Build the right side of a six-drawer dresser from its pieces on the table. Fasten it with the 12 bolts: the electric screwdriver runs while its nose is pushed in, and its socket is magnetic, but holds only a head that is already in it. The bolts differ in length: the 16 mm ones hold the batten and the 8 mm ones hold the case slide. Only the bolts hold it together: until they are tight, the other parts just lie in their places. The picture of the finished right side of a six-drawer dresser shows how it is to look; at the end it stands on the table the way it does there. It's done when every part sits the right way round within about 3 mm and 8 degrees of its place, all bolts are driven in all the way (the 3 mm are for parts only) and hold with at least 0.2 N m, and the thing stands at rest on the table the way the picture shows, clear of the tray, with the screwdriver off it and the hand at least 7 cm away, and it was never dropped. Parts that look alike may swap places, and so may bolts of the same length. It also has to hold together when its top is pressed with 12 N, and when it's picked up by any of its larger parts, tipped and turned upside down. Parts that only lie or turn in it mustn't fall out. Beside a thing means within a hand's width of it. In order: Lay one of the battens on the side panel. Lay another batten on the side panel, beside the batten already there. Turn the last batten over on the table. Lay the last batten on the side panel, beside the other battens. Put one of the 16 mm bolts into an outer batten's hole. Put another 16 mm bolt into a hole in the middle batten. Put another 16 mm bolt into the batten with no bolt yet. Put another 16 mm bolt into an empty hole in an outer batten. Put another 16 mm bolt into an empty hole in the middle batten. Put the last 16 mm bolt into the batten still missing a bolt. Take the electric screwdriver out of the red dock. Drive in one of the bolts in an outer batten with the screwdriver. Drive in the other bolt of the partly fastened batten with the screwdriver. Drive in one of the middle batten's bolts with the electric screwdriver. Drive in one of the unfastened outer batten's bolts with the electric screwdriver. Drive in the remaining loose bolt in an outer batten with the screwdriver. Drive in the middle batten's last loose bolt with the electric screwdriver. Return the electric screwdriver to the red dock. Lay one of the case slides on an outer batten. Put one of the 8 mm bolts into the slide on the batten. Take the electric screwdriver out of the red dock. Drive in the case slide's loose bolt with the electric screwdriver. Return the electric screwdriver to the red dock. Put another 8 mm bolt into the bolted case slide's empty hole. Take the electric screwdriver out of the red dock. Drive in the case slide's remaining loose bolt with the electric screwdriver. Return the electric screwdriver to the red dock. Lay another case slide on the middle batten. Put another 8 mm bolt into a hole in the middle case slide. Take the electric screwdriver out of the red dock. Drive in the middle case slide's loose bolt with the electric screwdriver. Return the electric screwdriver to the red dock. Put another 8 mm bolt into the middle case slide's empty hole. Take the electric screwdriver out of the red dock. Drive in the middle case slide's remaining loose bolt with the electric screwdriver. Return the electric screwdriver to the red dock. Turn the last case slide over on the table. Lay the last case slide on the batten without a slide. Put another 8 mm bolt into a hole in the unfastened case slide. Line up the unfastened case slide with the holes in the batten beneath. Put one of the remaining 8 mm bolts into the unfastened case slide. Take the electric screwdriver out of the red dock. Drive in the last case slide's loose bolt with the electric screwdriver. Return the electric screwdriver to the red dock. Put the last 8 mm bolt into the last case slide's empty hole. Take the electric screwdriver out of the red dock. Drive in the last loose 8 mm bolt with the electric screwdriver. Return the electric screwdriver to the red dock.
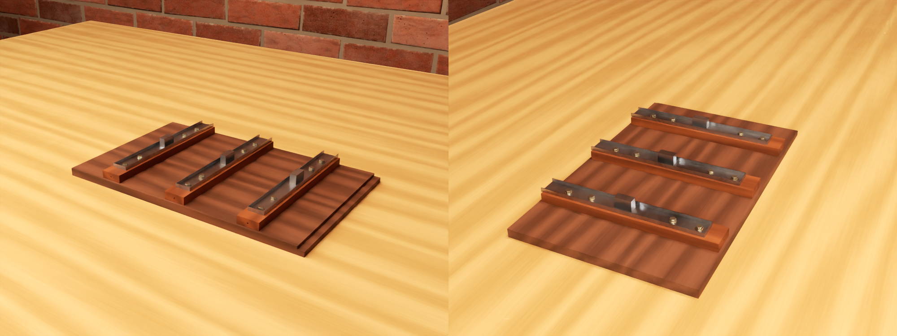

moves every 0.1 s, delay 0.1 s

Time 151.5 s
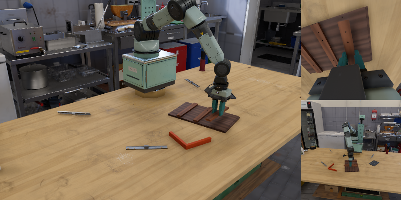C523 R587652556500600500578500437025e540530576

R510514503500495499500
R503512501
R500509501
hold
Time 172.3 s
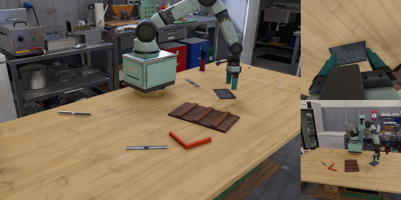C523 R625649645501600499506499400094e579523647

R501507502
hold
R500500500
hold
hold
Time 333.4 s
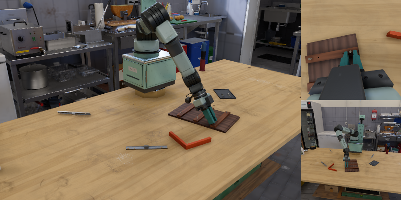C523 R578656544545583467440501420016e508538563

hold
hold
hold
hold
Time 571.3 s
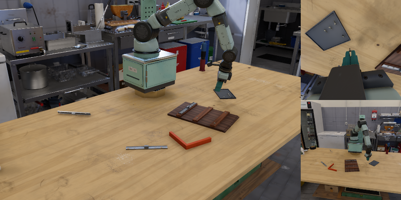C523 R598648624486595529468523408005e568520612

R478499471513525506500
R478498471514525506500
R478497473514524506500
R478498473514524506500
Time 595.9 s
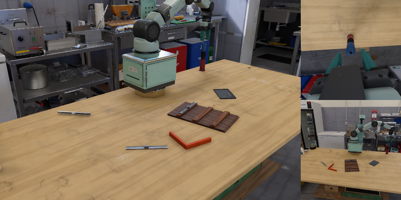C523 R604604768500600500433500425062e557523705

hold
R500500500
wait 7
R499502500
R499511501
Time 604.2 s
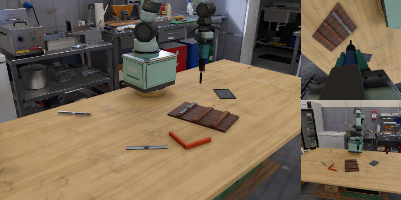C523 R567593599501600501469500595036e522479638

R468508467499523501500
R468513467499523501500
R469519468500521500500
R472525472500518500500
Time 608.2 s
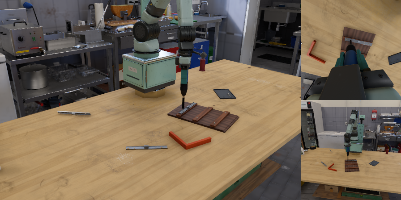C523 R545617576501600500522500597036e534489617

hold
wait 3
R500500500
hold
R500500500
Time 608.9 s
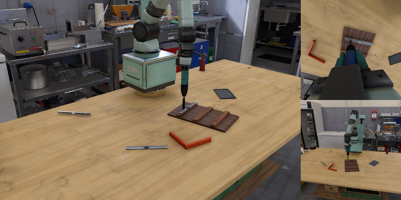C523 R546618576501600500522500597036e535489617

hold
R500500500
hold
hold
R500500500
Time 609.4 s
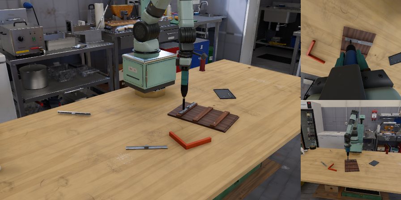C523 R546618576501600500522500597036e535490616

hold
hold
R500500500
hold
hold
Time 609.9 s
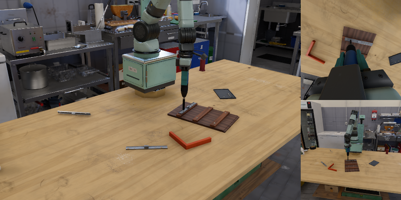C523 R546619576501600500522500598036e535490616

hold
R500500500
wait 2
R500500500
hold
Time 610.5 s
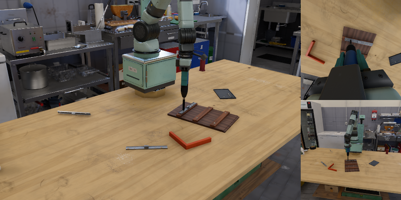C523 R546619576501600500522500598036e535490615

hold
R500500500
hold
hold
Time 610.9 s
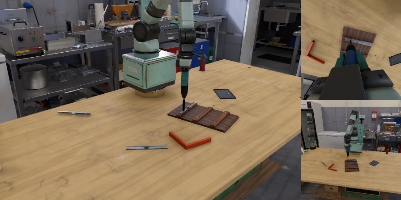C523 R546620576501600500522500598036e536490615

R500499500
R500500500
hold
hold
R500500500
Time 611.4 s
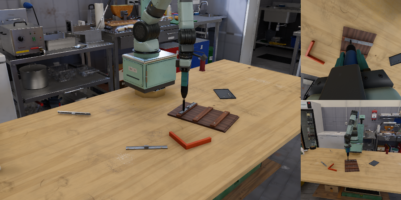C523 R546620576501600500522500598036e536490615

hold
hold
hold
R500499500
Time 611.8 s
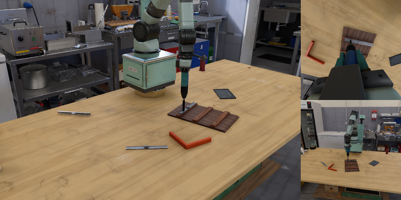C523 R546620576501600500522500597036e536491615

hold
hold
hold
hold
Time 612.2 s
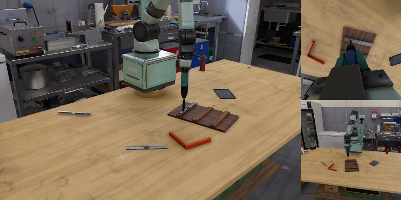C523 R546620576501600500522500598036e536491615

R500500500
hold
R500500500
hold
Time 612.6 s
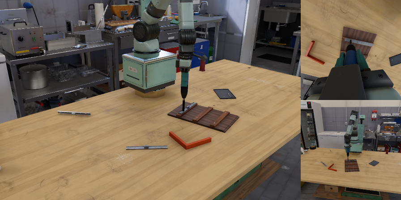C523 R546620576500600500522500598036e536491615

hold
hold
hold
hold
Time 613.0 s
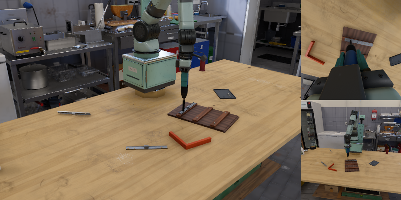C523 R546620576501600500522500598036e536491615

hold
Re505502501
hold
hold
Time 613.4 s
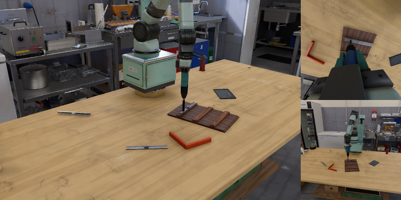C523 R546620576501600500522500597036e536491615

hold
hold
hold
hold
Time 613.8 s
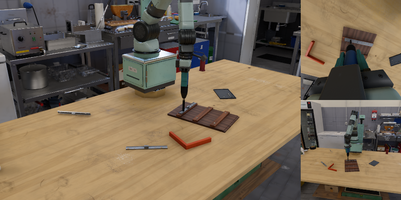C523 R546620576501600500522500598036e536491615

R500501500
hold
R500502500
hold
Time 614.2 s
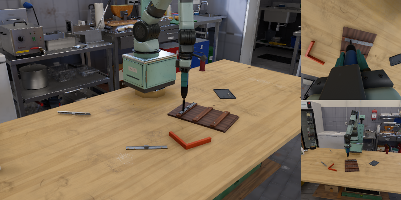C523 R546620576501600500522500598036e536491615

R500502500
hold
hold
R500502500
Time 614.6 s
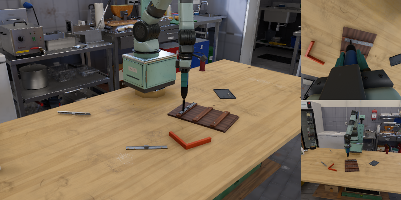C523 R546621576501600500522500598036e536491615

hold
hold
R500502500
hold
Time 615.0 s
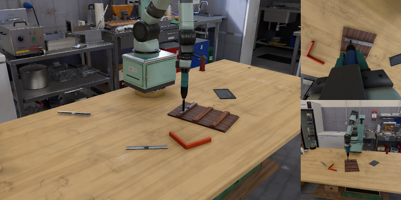C523 R545621576501600500522500598036e537491615

hold
R500502500
hold
hold
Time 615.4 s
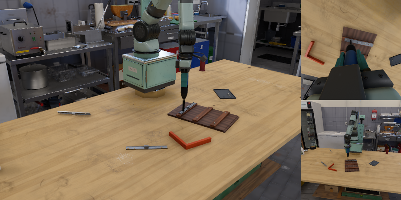C523 R546621576501600500522500598036e537491615

R500503500
hold
R500502500
hold
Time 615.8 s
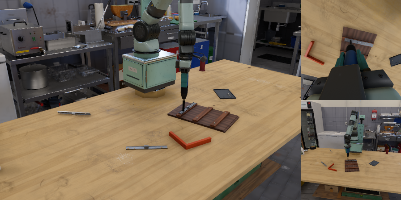C523 R546621576501600500522500598036e537491614

hold
hold
hold
hold
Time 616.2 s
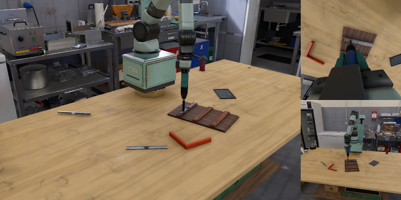C523 R546621576501600500522500598036e537491614

R500502500
R500503500
hold
hold
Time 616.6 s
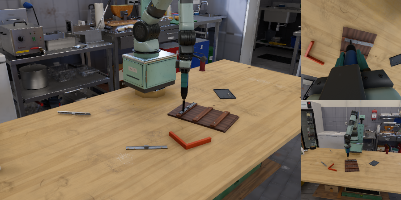C523 R546621576501600500522500598036e537491614

hold
hold
hold
hold
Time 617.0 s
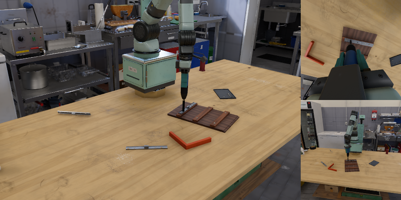C523 R546622576501600500522500598036e537491614

hold
hold
R500503500
hold
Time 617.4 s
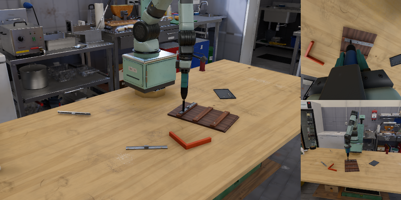C523 R546622576501600500522500598036e537491614

R500502500
hold
hold
hold
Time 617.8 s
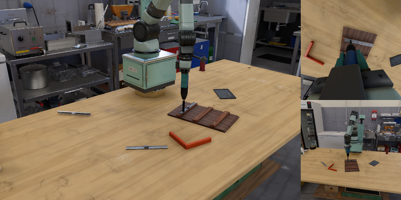C523 R546622576501600500522500598036e537492614

Re517506508
hold
hold
R500503500
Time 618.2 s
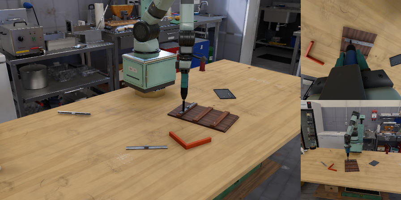C523 R546622576501600500522500598036e541493616

hold
hold
hold
hold
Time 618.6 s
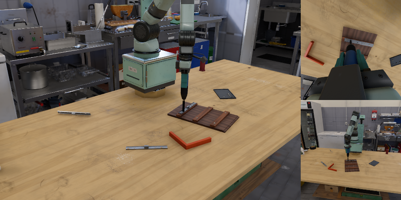C523 R546622576501600500522500598036e541493616

R500503500
hold
hold
hold
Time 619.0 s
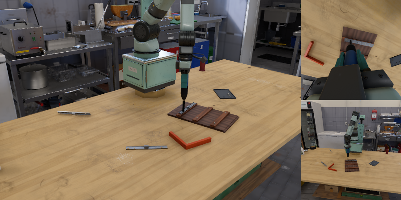C523 R546622576501600500522500598036e541493616

hold
hold
hold
R500502501499500501500
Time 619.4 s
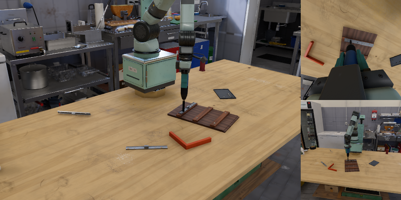C523 R546622576501600500522500598036e541493616

R502500504498500502500
R504499508495500504500
R508501514491500507500
R511504518489500509500
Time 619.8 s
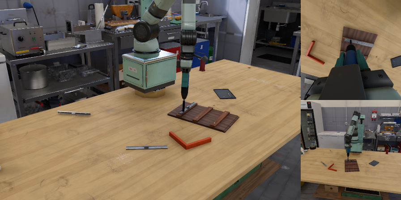C523 R547621578496600494522507597036e546493625

R512505520487500510500
R511505519487500510500
R510504515490500508500
R508503510493500506500
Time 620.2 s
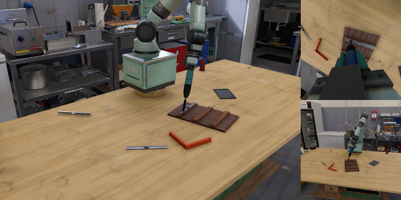C523 R552623585483595475519528594036e559498644

R505499506496500503500
R502495501
hold
hold
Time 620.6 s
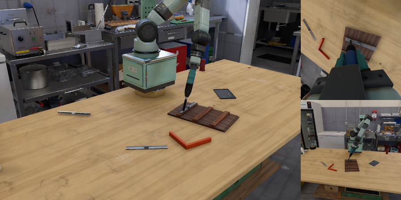C523 R554623587478592469518535592036e564503654

hold
hold
hold
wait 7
Re496496495
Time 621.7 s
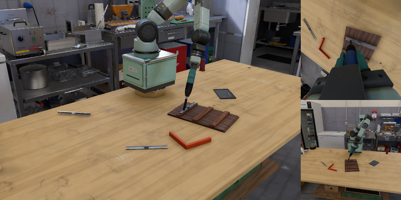C523 R554622587478592469518535592036e564503654

Re493493489
Re492492488
Re492493489
Re493493489
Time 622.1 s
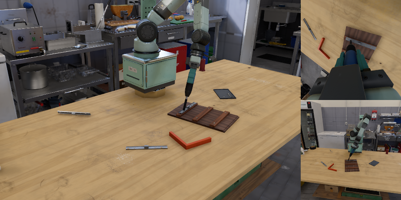C523 R554623587478592469518535592036e562501651

R500497500e492493491
R500488500
R500477501500499501500
R505466506501493501500
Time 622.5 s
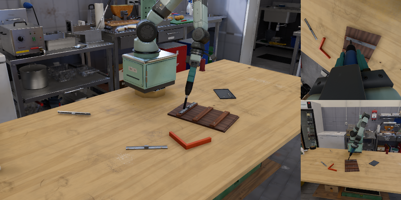C523 R554618587478592469517535592036e556495649

R512460513503487502500
R518465521504481503500
R522473527505475503500
R524480530505473503500
